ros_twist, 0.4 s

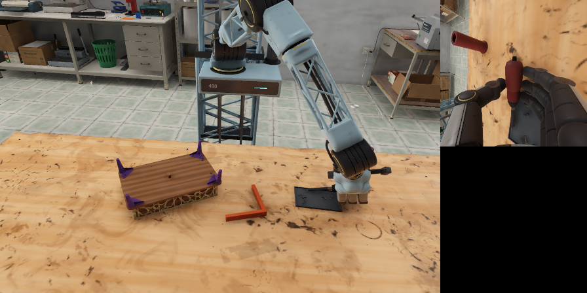R 592 442 55, -53 32 -79, 83 2 -55, 29, tips 0 -27 175, 30 25 177, 0 26 177, -30 24 177. Camera 1359 60 702, -83 -6 -56, -8 100 2

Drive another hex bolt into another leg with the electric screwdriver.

twist: {linear: {x: 0.001, y: -0.004, z: 0.008}, angular: {x: 0.00, y: 0.00, z: 0.00}}
gripper: {position: 0.014}
thumb: {thumb_x: 0.000, thumb_y: 0.000, thumb_z: 0.000}
index: {index_x: 0.000, index_y: 0.000, index_z: 0.000}
middle: {middle_x: 0.000, middle_y: 0.000, middle_z: 0.000}
ring: {ring_x: 0.000, ring_y: 0.000, ring_z: 0.000}
